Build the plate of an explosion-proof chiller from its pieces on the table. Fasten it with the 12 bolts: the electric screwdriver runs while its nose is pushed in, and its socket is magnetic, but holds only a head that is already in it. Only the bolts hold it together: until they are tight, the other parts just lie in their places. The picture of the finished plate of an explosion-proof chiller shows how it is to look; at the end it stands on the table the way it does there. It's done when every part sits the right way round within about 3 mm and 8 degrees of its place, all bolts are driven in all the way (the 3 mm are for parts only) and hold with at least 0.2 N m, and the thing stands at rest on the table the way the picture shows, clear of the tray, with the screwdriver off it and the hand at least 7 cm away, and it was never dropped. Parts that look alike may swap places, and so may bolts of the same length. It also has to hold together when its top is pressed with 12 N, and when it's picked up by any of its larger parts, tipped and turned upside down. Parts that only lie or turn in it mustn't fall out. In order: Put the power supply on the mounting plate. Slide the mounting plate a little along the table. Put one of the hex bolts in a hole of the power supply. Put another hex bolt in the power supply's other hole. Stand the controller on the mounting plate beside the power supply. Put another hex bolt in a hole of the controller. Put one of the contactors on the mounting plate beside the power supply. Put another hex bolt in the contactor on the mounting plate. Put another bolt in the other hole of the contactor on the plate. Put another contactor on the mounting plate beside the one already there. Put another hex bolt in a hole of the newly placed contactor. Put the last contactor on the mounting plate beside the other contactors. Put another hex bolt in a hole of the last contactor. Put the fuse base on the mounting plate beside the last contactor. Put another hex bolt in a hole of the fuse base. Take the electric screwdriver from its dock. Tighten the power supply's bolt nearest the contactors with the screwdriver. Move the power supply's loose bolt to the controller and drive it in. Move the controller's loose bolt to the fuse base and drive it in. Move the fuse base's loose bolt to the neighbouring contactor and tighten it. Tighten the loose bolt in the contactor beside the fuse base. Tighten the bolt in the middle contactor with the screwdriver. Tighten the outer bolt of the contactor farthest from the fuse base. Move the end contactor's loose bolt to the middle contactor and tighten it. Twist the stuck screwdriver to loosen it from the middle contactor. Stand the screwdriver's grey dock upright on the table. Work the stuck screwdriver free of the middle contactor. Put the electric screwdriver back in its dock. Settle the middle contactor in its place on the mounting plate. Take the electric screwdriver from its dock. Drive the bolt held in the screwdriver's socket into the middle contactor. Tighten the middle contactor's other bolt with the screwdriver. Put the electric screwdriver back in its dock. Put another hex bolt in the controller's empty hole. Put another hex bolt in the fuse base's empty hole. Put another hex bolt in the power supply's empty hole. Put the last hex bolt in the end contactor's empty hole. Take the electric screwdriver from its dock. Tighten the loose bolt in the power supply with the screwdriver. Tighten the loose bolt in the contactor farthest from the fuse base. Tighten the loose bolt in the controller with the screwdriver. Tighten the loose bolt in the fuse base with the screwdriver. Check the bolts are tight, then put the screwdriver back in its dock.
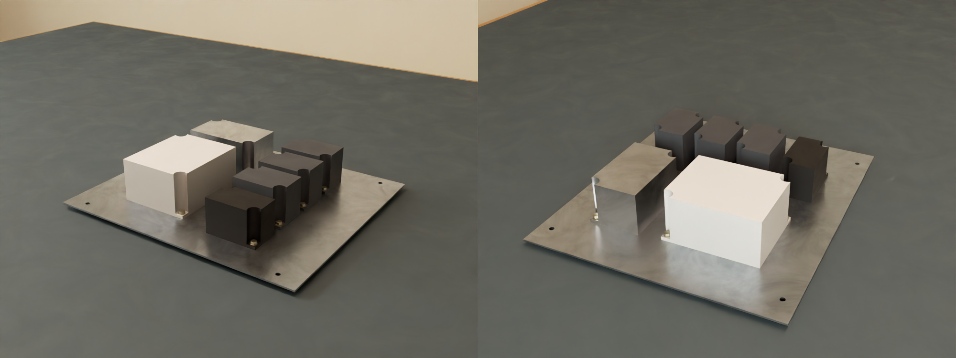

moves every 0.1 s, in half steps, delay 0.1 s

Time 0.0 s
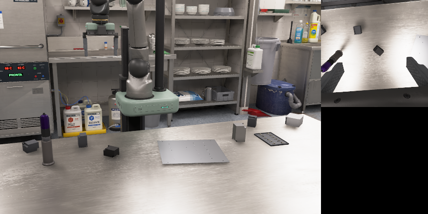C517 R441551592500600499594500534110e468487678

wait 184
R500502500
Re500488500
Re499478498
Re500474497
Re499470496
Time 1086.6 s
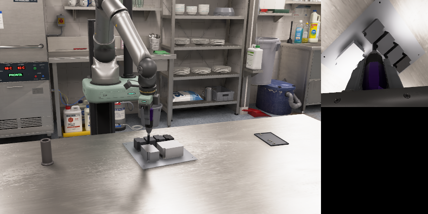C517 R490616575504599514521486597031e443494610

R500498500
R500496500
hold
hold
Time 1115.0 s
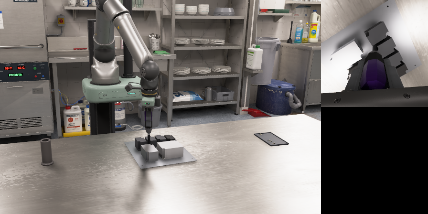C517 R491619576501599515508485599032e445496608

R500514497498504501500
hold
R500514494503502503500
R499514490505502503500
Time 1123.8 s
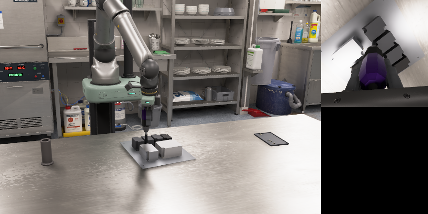C517 R491617575502599514509486599031e444495609

hold
R500494500
R499494498
hold
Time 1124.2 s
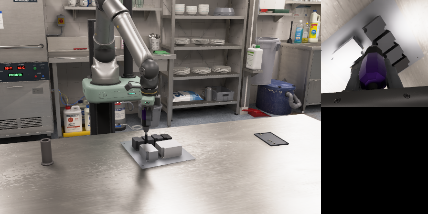C517 R491617575502599515509485598031e444495609

hold
hold
hold
R498496501500500503500
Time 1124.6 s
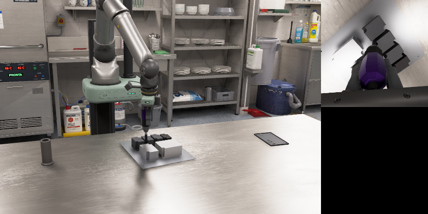C517 R491617575502599514509485599030e444495609

R498494501
hold
hold
hold
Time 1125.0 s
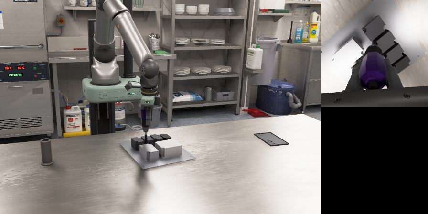C517 R491617575502599514509486599031e444495609

hold
hold
hold
hold
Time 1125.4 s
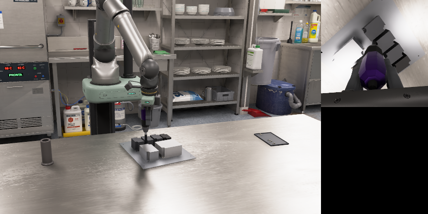C517 R491617575501599514509486599031e444495609

hold
hold
hold
hold
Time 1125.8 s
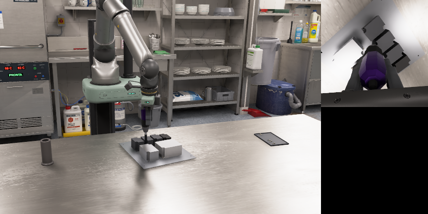C517 R491617575501599514509486599031e444495609

hold
hold
hold
hold
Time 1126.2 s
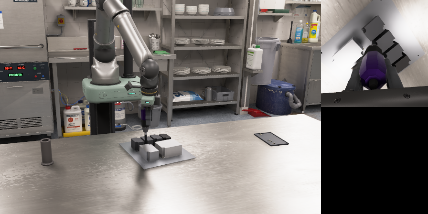C517 R491617576501599514509486599031e444495609

hold
hold
hold
hold
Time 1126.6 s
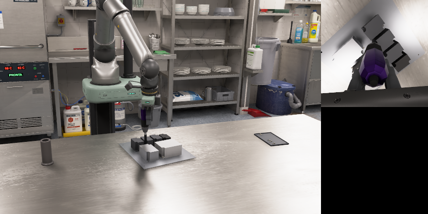C517 R491617575502599514509486599026e444495609

hold
hold
R491500502
hold
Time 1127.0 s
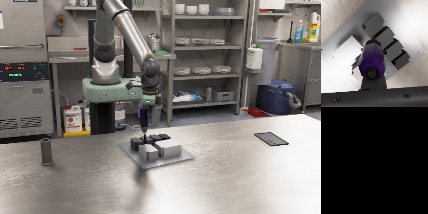C517 R492616575502599514509486599000e444495610

R498500501500500500500
hold
hold
hold
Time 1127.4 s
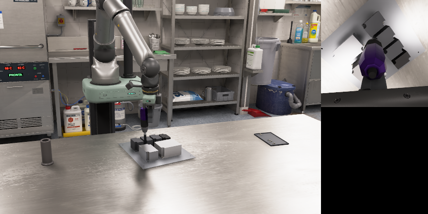C517 R492616575503599513509487599000e444495610

hold
hold
hold
R497500500
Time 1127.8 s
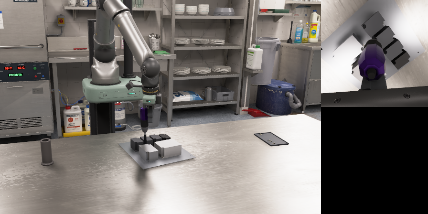C517 R492616575502599513509486599000e444495610

hold
hold
hold
hold
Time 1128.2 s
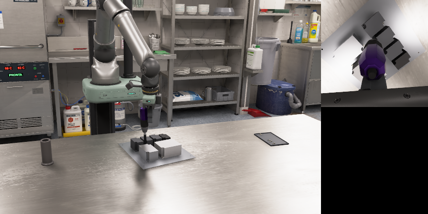C517 R492616575502599513509486599000e444495610

hold
hold
hold
hold
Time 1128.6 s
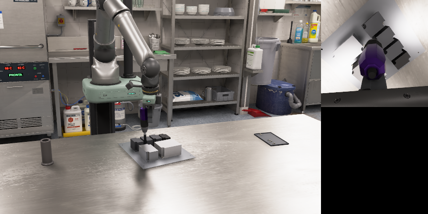C517 R492616575502599513509486599000e444495610

hold
hold
hold
hold
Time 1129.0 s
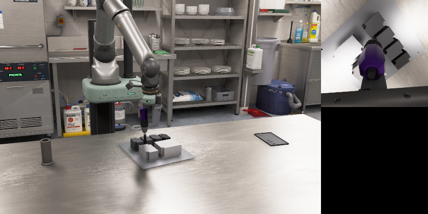C517 R492616575502599513509486599000e444495610

hold
hold
hold
hold
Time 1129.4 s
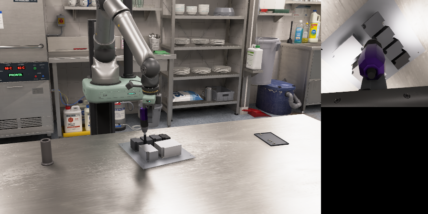C517 R492616575502599513509486599000e444495610

hold
hold
hold
hold
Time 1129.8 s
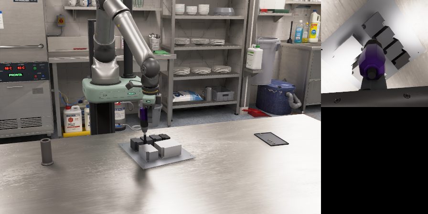C517 R492616575502599513509486599000e444495610

hold
hold
hold
hold
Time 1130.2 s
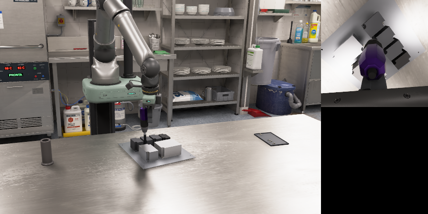C517 R492616575502599513509486599000e444495610

hold
hold
hold
hold
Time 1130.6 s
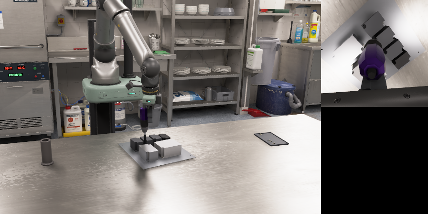C517 R492616575502599513509486599000e444495610

hold
hold
hold
hold
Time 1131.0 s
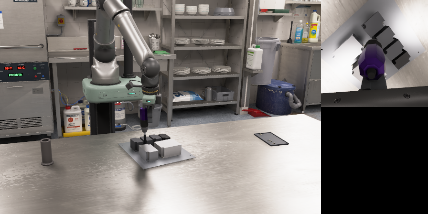C517 R492616575502599513509486599000e444495610

hold
hold
hold
hold
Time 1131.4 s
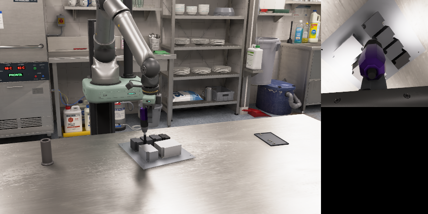C517 R492616575502599514509486599000e444495610

hold
hold
hold
hold
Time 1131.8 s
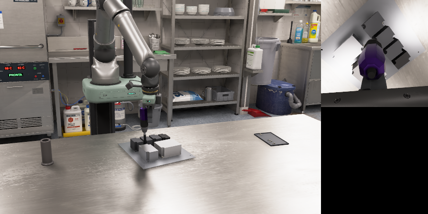C517 R492616575502599513509486599000e444495610

hold
hold
hold
hold
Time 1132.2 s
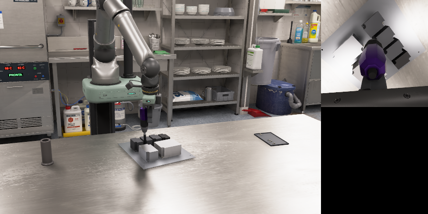C517 R492616575502599513509486599000e444495610

hold
hold
hold
hold
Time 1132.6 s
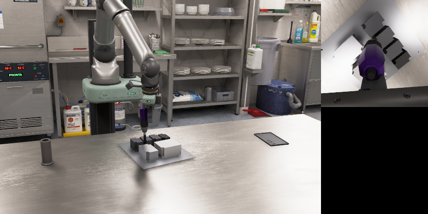C517 R492616575502599513509486599000e444495610

hold
hold
hold
hold
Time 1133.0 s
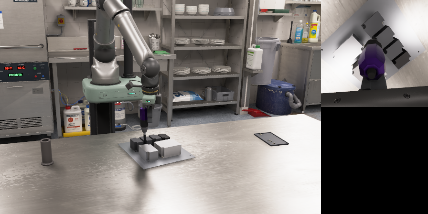C517 R492616575502599513509486599000e444495610

hold
hold
hold
R500500500
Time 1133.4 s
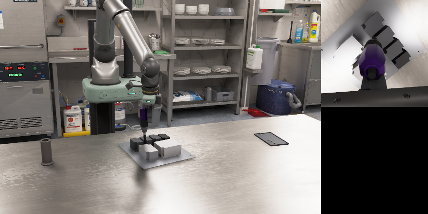C517 R492616575502599514509486599000e444495610

hold
hold
hold
hold
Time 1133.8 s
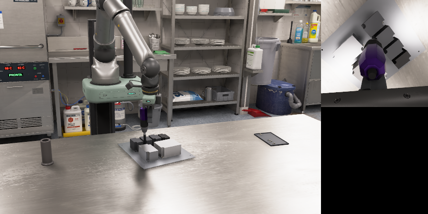C517 R492616575502599513509486599000e444495610

hold
hold
hold
hold
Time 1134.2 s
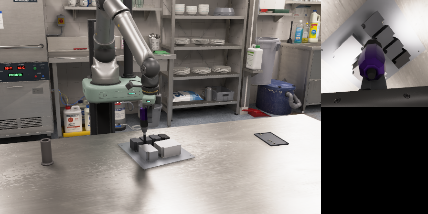C517 R492616575502599513509486599000e444495610

hold
hold
hold
hold
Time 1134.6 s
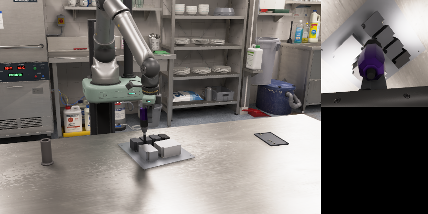C517 R492616575502599513509486599000e444495610

hold
hold
hold
hold
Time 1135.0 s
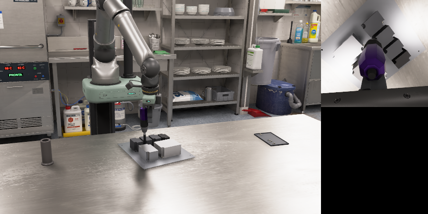C517 R492616575502599513509486599000e444495610

hold
hold
hold
hold
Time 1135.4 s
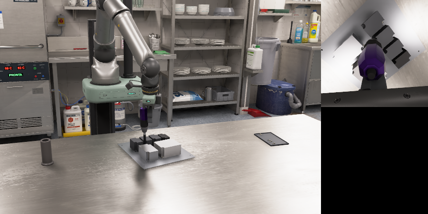C517 R492616575502599513509486599000e444495610

hold
hold
hold
hold
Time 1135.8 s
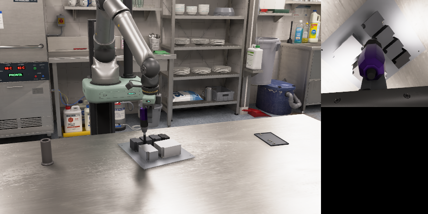C517 R492616575502599513509486599000e444495610

hold
hold
hold
hold
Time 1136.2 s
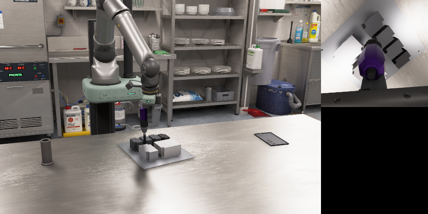C517 R492616575502599513509486599000e444495610

hold
hold
hold
hold
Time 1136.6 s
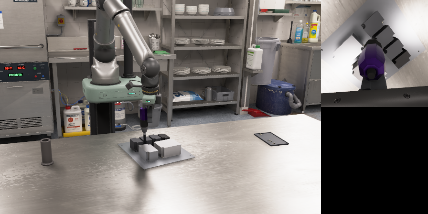C517 R492616575502599513509486599000e444495610

hold
hold
hold
hold
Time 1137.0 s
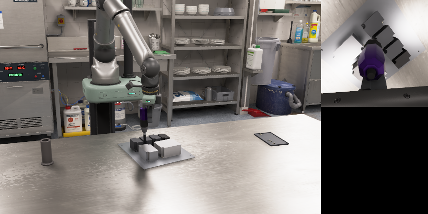C517 R492616575502599513509486599000e444495610

hold
hold
hold
hold
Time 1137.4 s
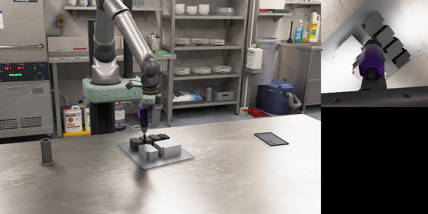C517 R492616575502599513509486599000e444495610

hold
hold
hold
hold
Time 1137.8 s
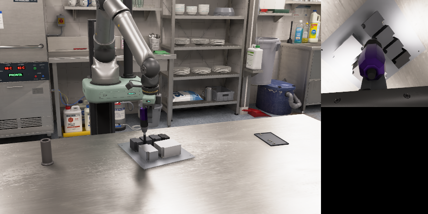C517 R492616575502599513509486599000e444495610

hold
R503500500
R507500499
R510500499
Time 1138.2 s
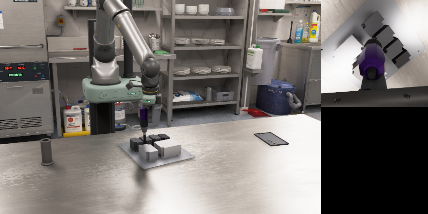C517 R492616575502599513509486599000e445495610

R510500499
R506500500500500500540
R503500500500500500540
R500500500500500500540
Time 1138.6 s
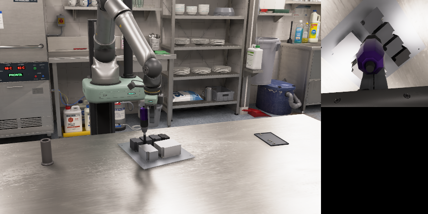C517 R494616575502599513509486599016e446495609

R500500500500500500525
hold
hold
hold
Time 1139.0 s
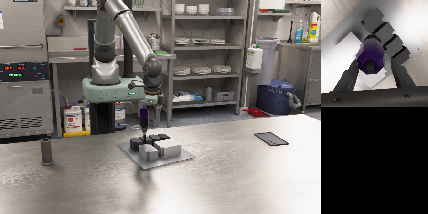C517 R494616575502599513509486599056e446495609

hold
hold
hold
hold
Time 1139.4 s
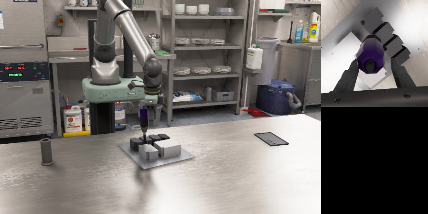C517 R494616575502599513509486599056e446495609

hold
hold
hold
hold
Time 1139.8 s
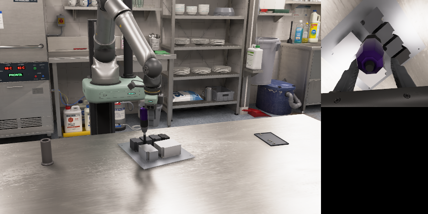C517 R494616575502599513509486599056e446495609

hold
hold
hold
hold
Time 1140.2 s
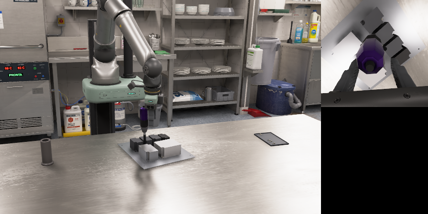C517 R494616575502599513509486599056e446495609

hold
hold
hold
hold
